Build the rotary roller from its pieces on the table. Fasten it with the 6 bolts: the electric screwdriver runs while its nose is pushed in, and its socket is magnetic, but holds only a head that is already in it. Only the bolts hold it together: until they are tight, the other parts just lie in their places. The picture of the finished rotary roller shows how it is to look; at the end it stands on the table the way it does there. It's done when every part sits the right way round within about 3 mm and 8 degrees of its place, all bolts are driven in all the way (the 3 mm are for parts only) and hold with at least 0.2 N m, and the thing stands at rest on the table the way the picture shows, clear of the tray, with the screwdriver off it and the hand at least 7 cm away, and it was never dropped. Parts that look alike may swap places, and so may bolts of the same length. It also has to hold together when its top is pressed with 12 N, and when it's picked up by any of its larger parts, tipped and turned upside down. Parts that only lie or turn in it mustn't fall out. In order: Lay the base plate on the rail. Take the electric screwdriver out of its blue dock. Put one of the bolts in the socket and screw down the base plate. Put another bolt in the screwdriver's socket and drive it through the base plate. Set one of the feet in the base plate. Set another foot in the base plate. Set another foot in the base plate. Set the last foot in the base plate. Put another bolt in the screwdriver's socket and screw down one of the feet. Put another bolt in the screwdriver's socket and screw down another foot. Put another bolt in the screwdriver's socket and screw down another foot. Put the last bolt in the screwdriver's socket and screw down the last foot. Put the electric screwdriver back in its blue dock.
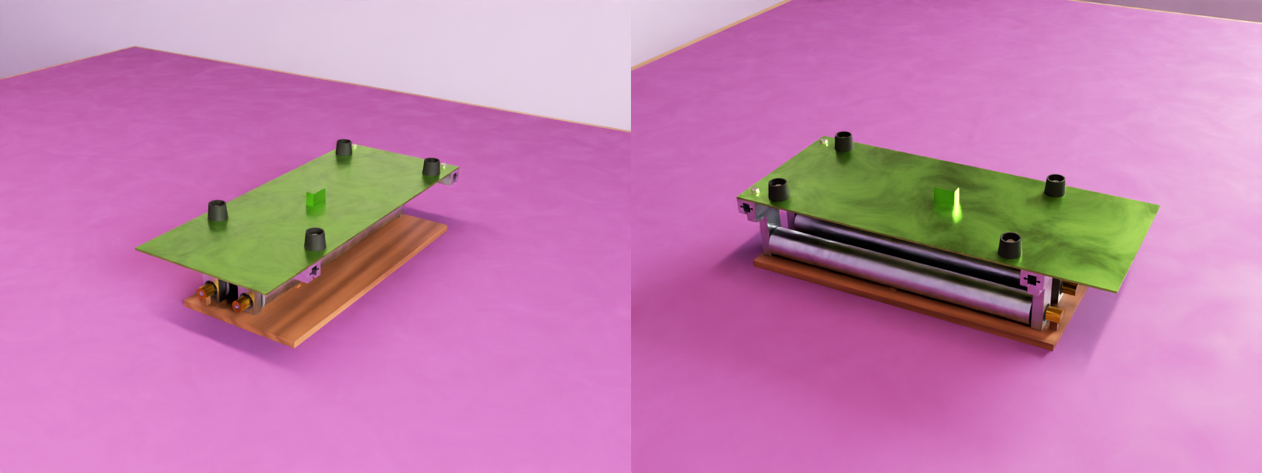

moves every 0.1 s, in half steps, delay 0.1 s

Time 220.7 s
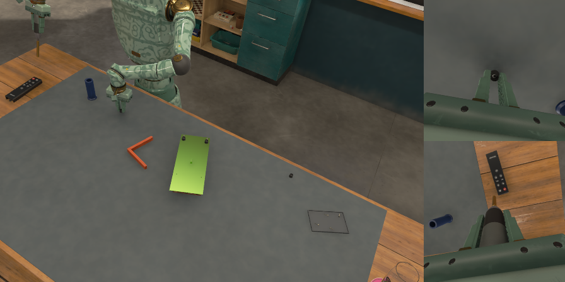C545 R320722635485595473414501552033e309668720 L419787576502600500405502531015e489713576

L430442472500498500500
L420440469
L420436467
L426438468
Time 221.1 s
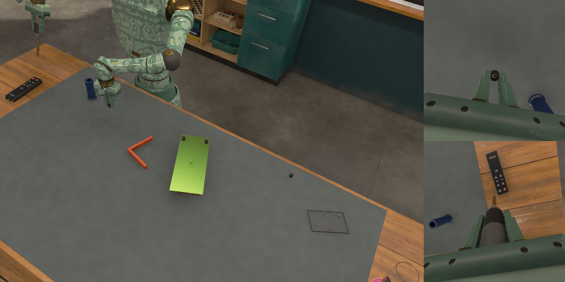C545 R320722635485595473415501552033e309668720 L406776570502600501405502530015e477707575

L426440468500498502500
L435448473
L450458482
L469472489
